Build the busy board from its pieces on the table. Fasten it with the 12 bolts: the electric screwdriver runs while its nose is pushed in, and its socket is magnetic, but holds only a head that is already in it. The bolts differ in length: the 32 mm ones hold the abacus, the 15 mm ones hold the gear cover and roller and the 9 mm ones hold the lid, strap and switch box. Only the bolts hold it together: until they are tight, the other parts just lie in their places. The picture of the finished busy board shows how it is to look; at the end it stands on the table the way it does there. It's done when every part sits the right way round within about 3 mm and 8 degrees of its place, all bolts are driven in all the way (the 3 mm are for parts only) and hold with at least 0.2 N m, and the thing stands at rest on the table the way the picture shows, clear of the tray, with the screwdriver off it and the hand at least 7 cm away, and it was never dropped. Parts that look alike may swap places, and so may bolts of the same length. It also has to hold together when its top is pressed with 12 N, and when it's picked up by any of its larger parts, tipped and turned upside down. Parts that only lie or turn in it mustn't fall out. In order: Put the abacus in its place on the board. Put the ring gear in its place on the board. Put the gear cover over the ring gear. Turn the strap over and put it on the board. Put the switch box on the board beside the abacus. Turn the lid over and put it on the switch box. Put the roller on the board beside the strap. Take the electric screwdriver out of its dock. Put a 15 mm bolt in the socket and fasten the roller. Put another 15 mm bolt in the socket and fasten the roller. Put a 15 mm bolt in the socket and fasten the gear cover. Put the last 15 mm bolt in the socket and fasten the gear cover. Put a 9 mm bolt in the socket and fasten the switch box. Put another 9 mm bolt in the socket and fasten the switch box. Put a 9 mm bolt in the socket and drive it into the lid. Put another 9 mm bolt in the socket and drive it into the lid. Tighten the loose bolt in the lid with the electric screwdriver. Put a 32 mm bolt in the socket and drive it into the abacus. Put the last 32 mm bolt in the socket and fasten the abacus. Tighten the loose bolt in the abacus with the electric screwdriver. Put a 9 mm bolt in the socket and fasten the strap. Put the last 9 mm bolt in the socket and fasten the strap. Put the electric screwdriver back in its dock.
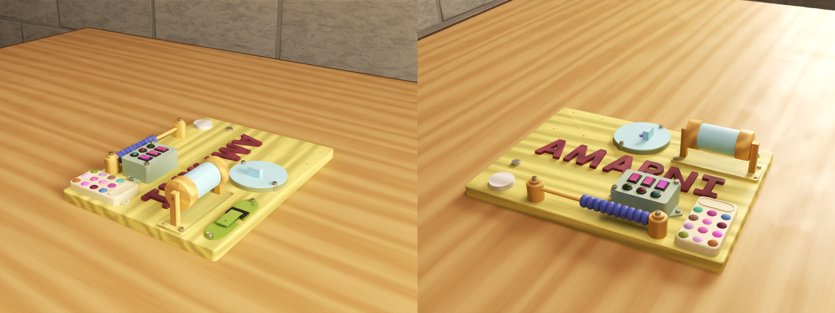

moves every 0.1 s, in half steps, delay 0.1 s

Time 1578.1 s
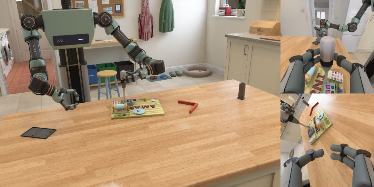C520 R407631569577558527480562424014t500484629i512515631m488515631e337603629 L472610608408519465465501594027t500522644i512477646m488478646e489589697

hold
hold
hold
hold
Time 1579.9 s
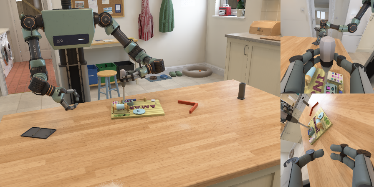C520 R407631569577558527480562424014t500484629i512515631m488515631e337603629 L471608607408519465465501594027t500522644i512477646m488478646e489589697

hold
hold
hold
hold
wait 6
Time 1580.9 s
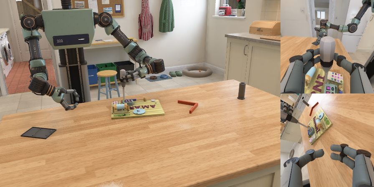C520 R407631569577558527480562424014t500484629i512515631m488515631e337603629 L471608607408519465465501594027t500522644i512477646m488478646e489589697

hold
hold
hold
hold
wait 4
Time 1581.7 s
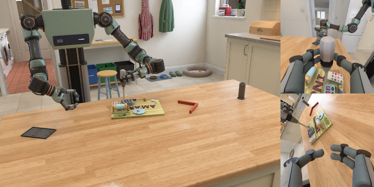C520 R407631569577558527480562424014t500484629i512515631m488515631e337603629 L471608607408519465465501594027t500522644i512477646m488478646e489589697

hold
hold
hold
hold
hold
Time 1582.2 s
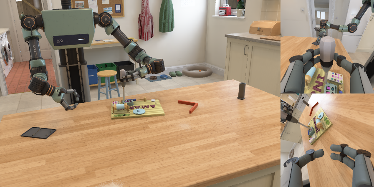C520 R407631569577558527480562424014t500484629i512515631m488515631e337603629 L471608607408519465465501594027t500522644i512477646m488478646e489589697

hold
hold
hold
hold
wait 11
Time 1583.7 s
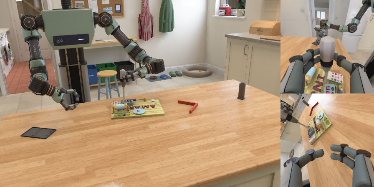C520 R407631569577558527480562424014t500484629i512515631m488515631e337603629 L471608607408519465465501594027t500522644i512477646m488478646e489589697

hold
hold
hold
hold
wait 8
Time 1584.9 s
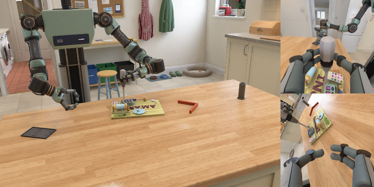C520 R407631569577558527480562424014t500484629i512515631m488515631e337603629 L471608607408519465465501594027t500522644i512477646m488478646e489589697

hold
hold
hold
hold
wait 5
